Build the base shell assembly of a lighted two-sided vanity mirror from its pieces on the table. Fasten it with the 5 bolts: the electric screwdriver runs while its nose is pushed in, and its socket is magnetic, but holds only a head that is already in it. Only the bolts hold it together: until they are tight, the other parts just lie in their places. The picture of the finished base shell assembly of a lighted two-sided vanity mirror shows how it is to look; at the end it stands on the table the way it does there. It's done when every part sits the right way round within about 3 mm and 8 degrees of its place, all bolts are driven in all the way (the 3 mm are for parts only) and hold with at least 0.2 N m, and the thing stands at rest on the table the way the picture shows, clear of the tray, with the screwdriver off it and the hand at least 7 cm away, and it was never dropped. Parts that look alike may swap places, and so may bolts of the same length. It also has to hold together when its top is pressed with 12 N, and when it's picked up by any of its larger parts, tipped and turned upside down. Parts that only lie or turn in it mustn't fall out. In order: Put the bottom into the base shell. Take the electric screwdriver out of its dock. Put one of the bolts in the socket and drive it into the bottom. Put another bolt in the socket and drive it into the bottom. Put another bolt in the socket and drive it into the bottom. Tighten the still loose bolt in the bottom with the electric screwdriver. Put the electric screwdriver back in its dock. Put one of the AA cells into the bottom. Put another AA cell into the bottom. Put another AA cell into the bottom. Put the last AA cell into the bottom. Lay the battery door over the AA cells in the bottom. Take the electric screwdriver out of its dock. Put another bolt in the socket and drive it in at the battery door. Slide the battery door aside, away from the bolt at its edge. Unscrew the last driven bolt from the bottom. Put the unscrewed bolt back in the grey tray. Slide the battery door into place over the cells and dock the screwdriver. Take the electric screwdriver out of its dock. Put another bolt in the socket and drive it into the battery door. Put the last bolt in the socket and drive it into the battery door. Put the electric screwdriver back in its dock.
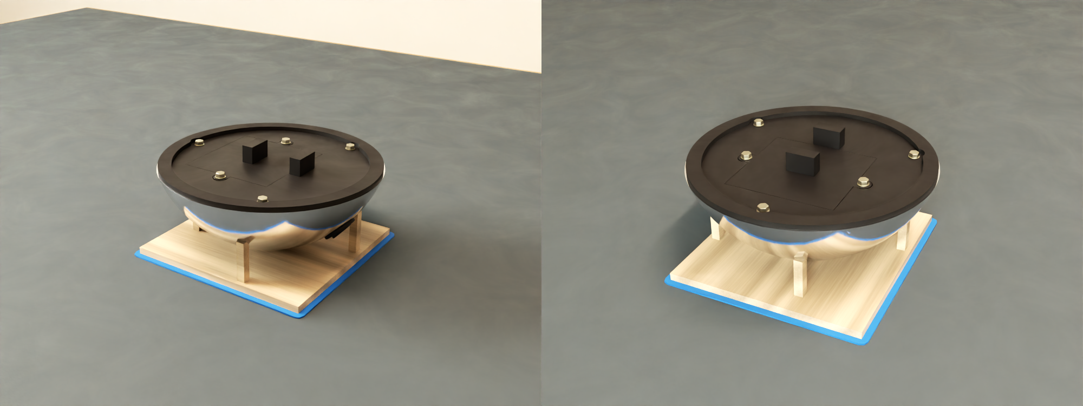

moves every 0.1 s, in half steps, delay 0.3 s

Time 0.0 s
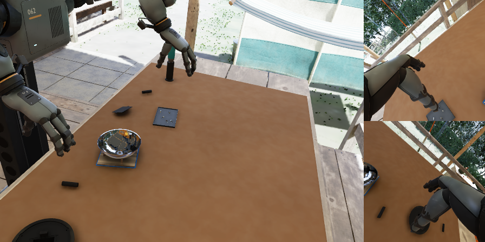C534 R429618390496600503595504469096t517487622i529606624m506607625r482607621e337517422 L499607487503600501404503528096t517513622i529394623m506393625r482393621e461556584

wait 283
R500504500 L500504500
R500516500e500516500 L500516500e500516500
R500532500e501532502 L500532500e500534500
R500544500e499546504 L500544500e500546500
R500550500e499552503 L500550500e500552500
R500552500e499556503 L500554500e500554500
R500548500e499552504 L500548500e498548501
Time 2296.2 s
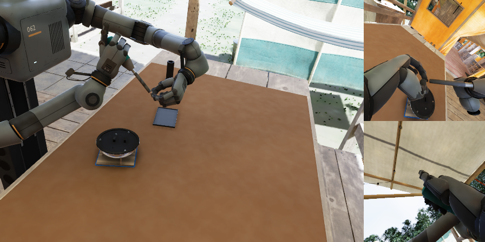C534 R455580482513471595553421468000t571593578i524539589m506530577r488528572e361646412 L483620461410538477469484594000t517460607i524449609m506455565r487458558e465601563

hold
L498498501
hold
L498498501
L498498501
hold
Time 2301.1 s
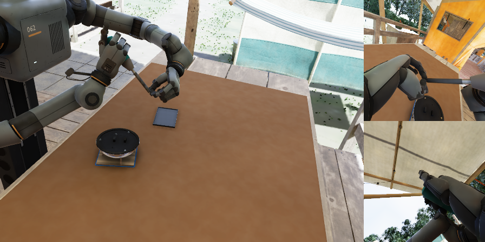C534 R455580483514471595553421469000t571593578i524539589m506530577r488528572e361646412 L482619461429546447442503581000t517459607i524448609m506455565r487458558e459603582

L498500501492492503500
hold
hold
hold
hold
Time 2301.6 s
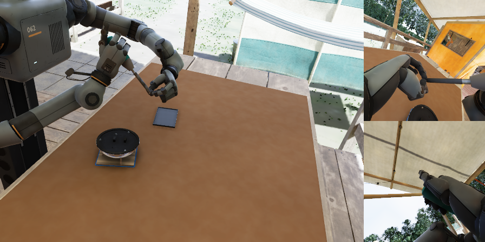C534 R455580483514471595553421468000t571593578i524539589m506530577r488528572e361646412 L482619461436534431430510571000t517459607i524448609m506455565r487458558e455607587

hold
L498498501496498501500
L498500501492492503500
L498500501489488504500
L497500503483482506500
L496500501479478507500
L496502501477476508500
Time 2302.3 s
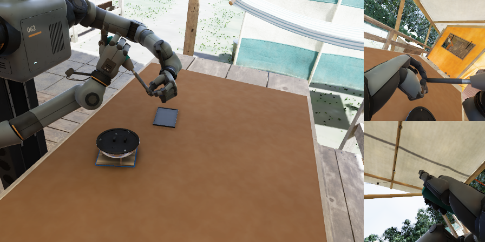C534 R455580483514471595553421468000t571593578i524539589m506530577r488528572e361646412 L482619461439530427426513566000t517459607i524448609m506455565r487458558e453609589

L496502501477476508500
L496502501479478507500
L496500501481482507500
L498500501485486505500
L498500501491490503500
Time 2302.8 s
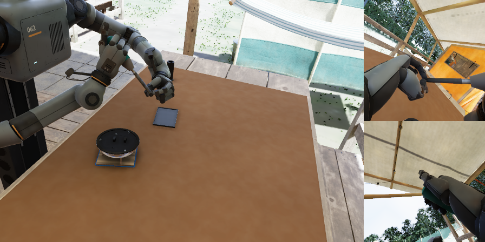C534 R455580483514471595553421468000t571593578i524539589m506530577r488528572e361646412 L482619460453512412414518548000t517459607i524448609m506455565r487458558e447617592

hold
hold
hold
Lt503497499
hold
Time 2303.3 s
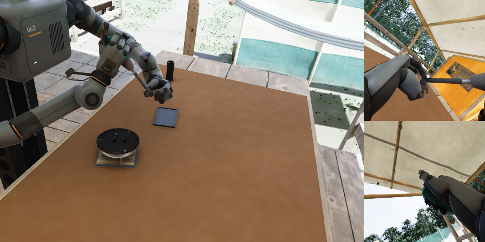C534 R455580483514471595553421468000t571593578i524539589m506530577r488528572e361646412 L482619460461502408410519538000t517459607i524448609m506455565r487458558e441625592

L497500499498498501500
L497500499494494502500
L497500499491490503500
L496500499485484505500t502497498
L496500501479478507500
L496500501477476508500
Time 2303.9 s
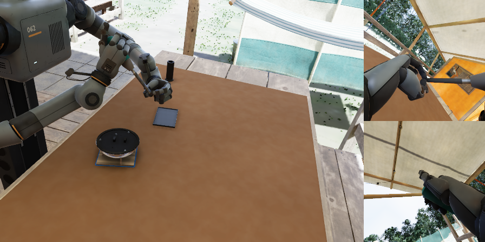C534 R455580483514471595553421468000t571593578i524539589m506530577r488528572e361646412 L482619460464499407408519535000t517459607i524448609m506455565r487458558e440626592

L496500499477476508500
L496500499479478507500
L496500499481480507500
L496500499485484505500
L497500499491490503500
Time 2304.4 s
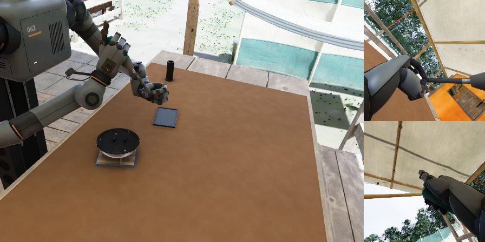C534 R455580483514471595553421468000t571593578i524539589m506530577r488528572e361646412 L482619460486478404402517511000t517459607i524448609m506455565r487458558e421645583

L500500500494494502500
L500500500498498501500
hold
hold
hold
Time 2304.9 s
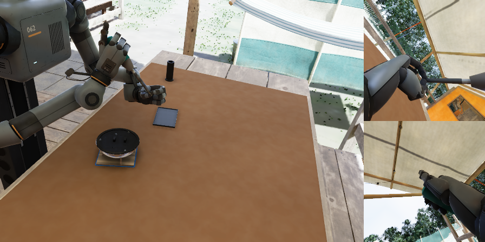C534 R455580483514471595553421468000t571593578i524539589m506530577r488528572e361646412 L482619460495470405401515501000t517459607i524448609m506455565r487458558e410652574

Lt502498499
Lt502499499i500503498m500500501r500500501
L500500500i500502499m500501502r500500502
Lt501500500m500501503r500501502
L502502499r500501502
L504504499i500501499m500500502r500501502
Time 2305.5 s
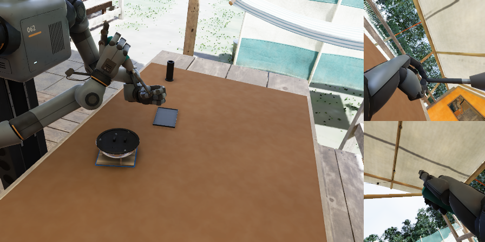C534 R455580483514471595553421468000t571593578i524539589m506530577r488528572e361646412 L482619460495470405401515501000t517459607i524448609m506455566r487458559e410652574

L504506499m500500502r500500502
L508508499m500500502r500500502
L510510499m500500502r500500502
L517506500
L523500505m500500501
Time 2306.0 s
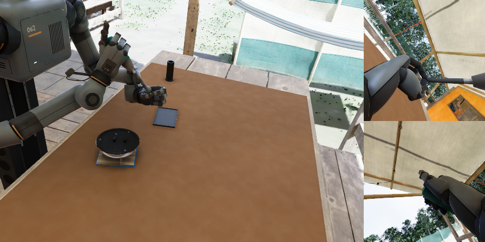C534 R455580482514471595553421468000t571593578i524539589m506530577r488528572e361646412 L483619459494470405401515501000t517460607i524448609m506456569r487459561e409652573

L524496508m500500501r500500501
L520492510
L519488510
L519488510
hold
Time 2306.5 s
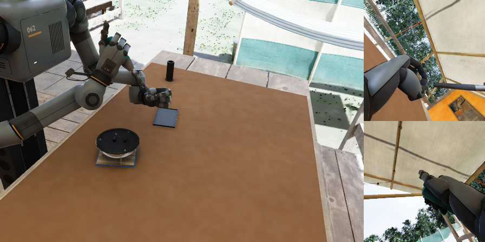C534 R455580482514471595553421468000t571593578i524539589m506530577r488528572e361646412 L488620460494470405401515501000t518460607i524448609m506456571r487459564e410653570

hold
hold
hold
hold
hold
hold
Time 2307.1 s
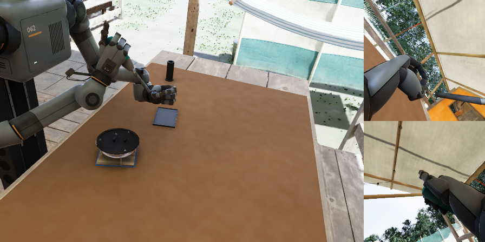C534 R455580482513471595553421468000t571593578i524539589m506530577r488528572e361646412 L491619462495470405401515501000t518460607i524448609m506456572r487459564e414651572

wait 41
Lt499500500
hold
L501498497502504499500t500497499i500503498m500500499r500500499
L503498497506510498500i500504498m500500497r500500497
L503500497509514497500t501497499
L504498494514518497500m500500497r500500497e563458539
L504498492518522496500m500500497r500500497
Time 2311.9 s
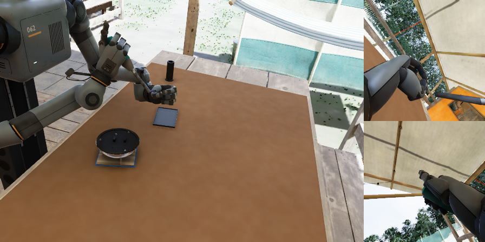C534 R455580482513471595553421468000t571593578i524539589m506530577r488528572e361646412 L491618462492471405401515503000t517459607i524449609m506456571r487459564e415651572

L506498492519526493500m500500497e571446532
L504498492520528495500r500499498
L504496492521528494500m500499498
L503496490521530494500
L504496488521530493500
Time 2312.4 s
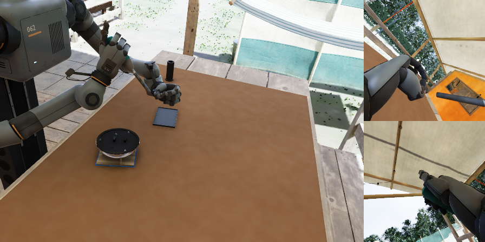C534 R455580483514471595553421468000t571593578i524539589m506530577r488528572e361646412 L492619460472485405405517525000t517459607i524449609m506456566r487459559e430641581

L504496488521528493500
L502498489523528494500
L500496489523528494500
L500496487521528494500
L500496487521528493500
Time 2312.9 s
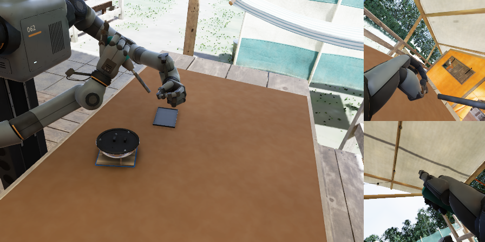C534 R455580483514471595553421468000t571593578i524539589m506530577r488528572e361646412 L492619457447505415416514553000t517459607i524449609m506455565r487458558e445628581

L497498486521528493500
L497496486521528494500
L497496486523530494500
L497496486521528493500
L495496485521526493500t502497499
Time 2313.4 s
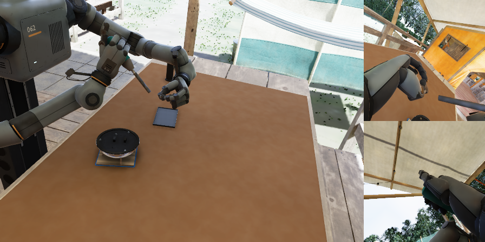C534 R455580483514471595553421468000t571593578i524539589m506530577r488528572e361646412 L492619455428524435434505575000t517459607i524449609m506455565r487458558e455618573

L493496487520524495500
L495494491518522496500
L495496491513518495500
L494496494511514496500
L494496496509510497500
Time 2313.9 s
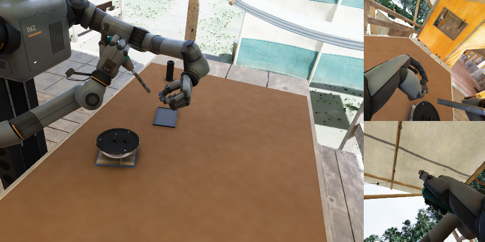C534 R455580482514471595553421468000t571593578i524539589m506530577r488528572e361646412 L490618452416537461455491589000t517459607i524449609m506455565r487458558e463608559

L493494498508508497500
L496496499
hold
hold
hold
